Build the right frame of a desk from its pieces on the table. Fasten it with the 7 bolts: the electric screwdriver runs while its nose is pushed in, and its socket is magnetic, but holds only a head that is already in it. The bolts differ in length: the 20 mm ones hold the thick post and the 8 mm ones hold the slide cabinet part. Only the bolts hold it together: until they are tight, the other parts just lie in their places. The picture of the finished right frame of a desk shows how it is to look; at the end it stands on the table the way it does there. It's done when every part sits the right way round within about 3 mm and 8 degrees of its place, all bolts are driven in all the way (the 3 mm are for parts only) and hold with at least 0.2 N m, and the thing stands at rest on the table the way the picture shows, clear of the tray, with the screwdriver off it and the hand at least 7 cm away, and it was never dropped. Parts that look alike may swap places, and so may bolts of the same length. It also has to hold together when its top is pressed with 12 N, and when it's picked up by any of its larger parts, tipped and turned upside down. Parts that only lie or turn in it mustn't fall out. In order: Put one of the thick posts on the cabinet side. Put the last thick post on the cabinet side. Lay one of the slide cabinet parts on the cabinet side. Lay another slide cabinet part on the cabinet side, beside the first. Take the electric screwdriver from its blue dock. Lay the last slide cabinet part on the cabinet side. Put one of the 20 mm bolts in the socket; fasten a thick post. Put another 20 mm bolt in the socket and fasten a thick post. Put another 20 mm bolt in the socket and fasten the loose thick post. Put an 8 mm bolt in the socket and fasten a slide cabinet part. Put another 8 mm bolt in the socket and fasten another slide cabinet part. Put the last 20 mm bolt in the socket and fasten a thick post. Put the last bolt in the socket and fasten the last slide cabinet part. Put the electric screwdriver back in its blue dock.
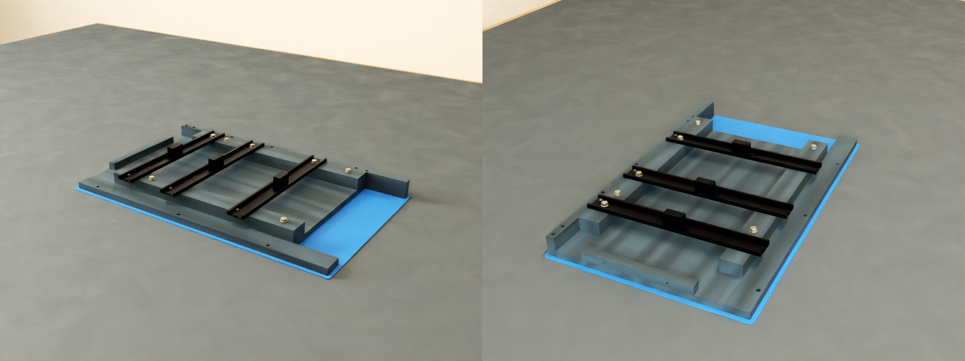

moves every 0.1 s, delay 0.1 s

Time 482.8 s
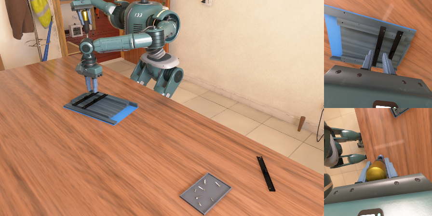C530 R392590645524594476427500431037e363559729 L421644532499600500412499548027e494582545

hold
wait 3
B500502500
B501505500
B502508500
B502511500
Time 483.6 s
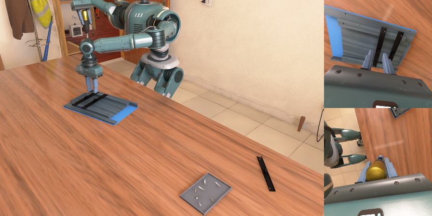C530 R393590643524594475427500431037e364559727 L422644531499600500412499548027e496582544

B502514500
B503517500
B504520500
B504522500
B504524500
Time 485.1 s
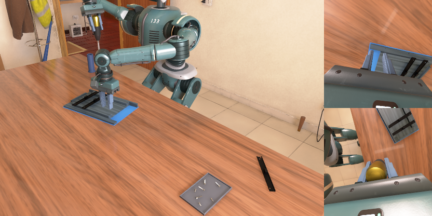C530 R419590603524594475427500431037e391559688 L447644491499600500412499548027e521582504

B507539500
B507538500
R500499500 B506538500
B506538500
B507536500
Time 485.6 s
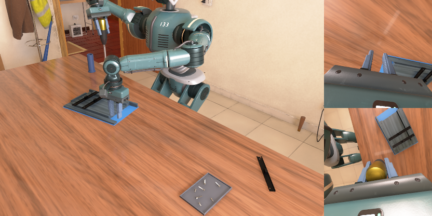C530 R432590585524594475427500431037e403559669 L460644473499600500412499548027e533582486

B507535500
B506534499
B505532499
B505530500
B505529500
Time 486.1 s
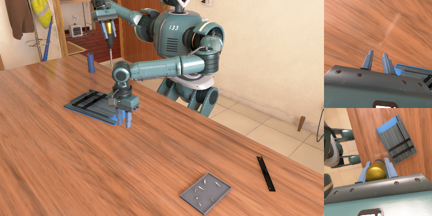C530 R442590570524594475427500431037e413559654 L470644457499600500412499548027e544582470

B505527500
B505524500
B504521500
B503519500
B503516500
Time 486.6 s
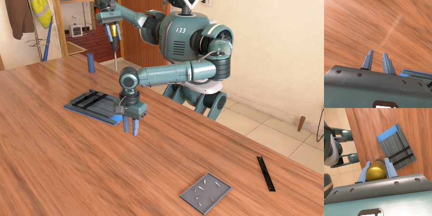C530 R449590558524594475427500431037e420559643 L477644446499600500412499548027e551582459

B502513500
B502510500
B501507500
B501504500
hold
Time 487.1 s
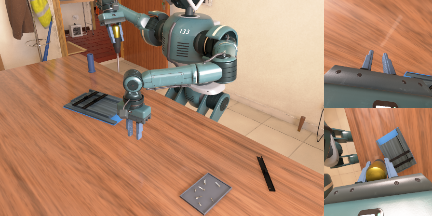C530 R452590554524594475427500431037e423559638 L479644442499600500412499548027e553582455

hold
hold
hold
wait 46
B500503500
B500511500
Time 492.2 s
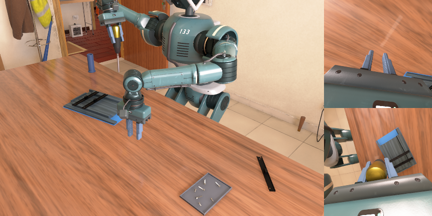C530 R452590554524594475427500431037e423559638 L480644442499600500412499548027e554582454

B500519500
B500524501
B500525501
B500520500
B500511500
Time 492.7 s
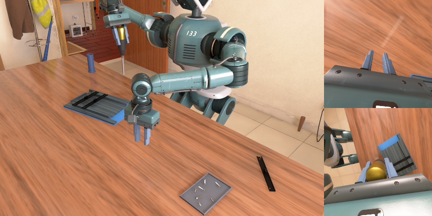C530 R460590545524594476427500431037e431559629 L488644433499600501412499548027e562582446

hold
hold
hold
hold
hold
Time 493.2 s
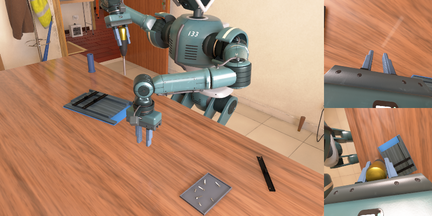C530 R460590545524594475427500431037e431559629 L488644433499600500412499548027e562582445

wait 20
L502500500
L508501499500499500500
L518501497500498500509
L531500495500496500500
L542500493500495500500
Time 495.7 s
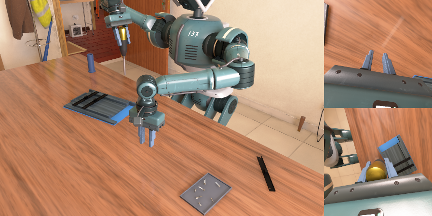C530 R460590545524594475427500431037e432559629 L494644432499600500411499546031e570582444

L548501492500494500500
L552503492500494500500
L553503493500494500500
L553503494501494499500
L551503495501494499500
